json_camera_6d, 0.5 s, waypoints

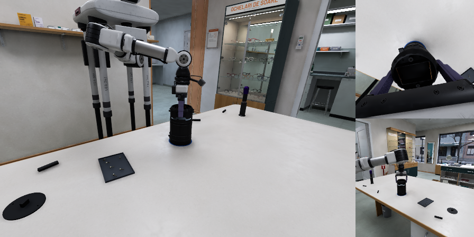R 17 -37 763, -3 94 34, -9 34 -94, 104. Base. Camera 377, 3 -94 -34
{"arm": {"position": [0.017, -0.037, 0.763], "rotation": [0.996, 0.054, -0.071, -0.085, 0.338, -0.937], "gripper": 0.104}, "base": [0.000, 0.000, 0.000]}

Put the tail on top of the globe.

{"arm": {"position": [0.017, -0.027, 0.768], "rotation": [0.996, 0.054, -0.071, -0.085, 0.337, -0.937], "gripper": 0.094}, "base": [0.000, 0.000, 0.000]}
